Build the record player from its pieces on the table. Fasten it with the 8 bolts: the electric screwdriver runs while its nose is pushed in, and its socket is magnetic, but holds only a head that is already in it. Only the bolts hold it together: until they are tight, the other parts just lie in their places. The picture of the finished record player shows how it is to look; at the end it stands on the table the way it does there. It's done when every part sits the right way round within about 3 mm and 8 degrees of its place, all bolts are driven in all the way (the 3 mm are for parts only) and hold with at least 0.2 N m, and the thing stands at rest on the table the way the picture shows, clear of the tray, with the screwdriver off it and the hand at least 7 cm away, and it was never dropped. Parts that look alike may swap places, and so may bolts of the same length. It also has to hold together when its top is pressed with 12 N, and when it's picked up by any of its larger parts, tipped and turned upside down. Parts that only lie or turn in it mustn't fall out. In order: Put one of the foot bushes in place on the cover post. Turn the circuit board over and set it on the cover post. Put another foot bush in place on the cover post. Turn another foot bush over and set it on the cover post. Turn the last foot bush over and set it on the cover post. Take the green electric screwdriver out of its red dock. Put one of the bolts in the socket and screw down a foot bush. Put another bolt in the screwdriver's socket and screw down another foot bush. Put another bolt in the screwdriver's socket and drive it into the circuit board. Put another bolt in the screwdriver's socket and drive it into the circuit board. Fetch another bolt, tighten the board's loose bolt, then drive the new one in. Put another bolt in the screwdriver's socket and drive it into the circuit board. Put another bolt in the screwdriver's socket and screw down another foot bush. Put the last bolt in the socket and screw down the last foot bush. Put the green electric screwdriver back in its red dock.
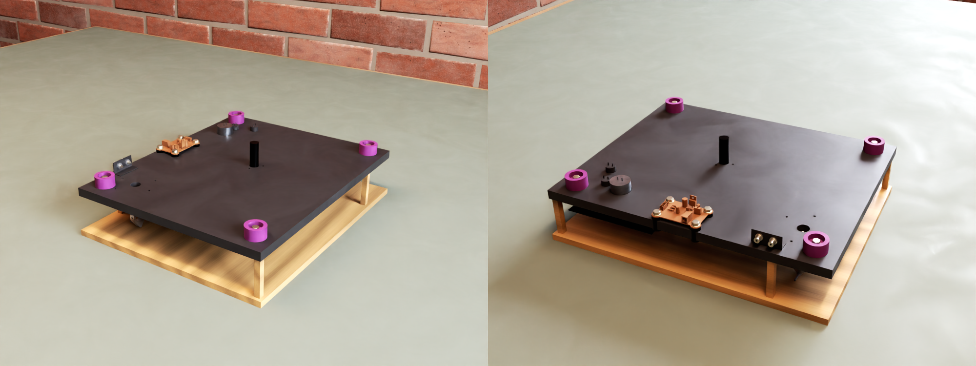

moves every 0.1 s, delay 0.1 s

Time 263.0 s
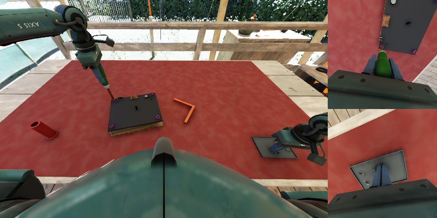C550 R621623292500600500401500513002e634538225 L431575357501600501518500402034e392517291 E500550

hold
hold
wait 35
L500500500
L500500500501500500500
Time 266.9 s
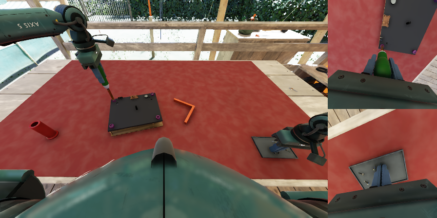C550 R621623292500600500401500513002e634538225 L431575357501600501518500402034e393516291 E500550

hold
hold
hold
hold
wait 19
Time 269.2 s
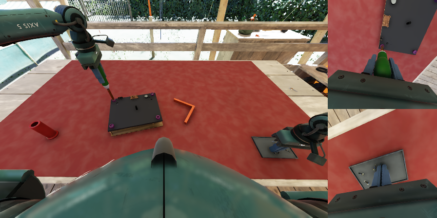C550 R621623292500600500401500513002e634538225 L431575357501600501518501402034e392517291 E500550

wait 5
L500500500
L500503500
L500505500
L500508500
L500508500
hold
hold
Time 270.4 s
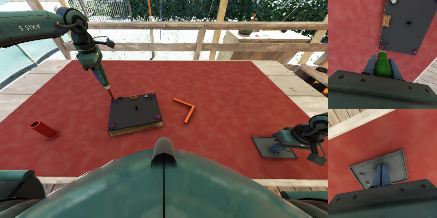C550 R621623292500600500401500513002e634538225 L431576357501600501518501402034e392517291 E500550

hold
L500506500
L500507500
hold
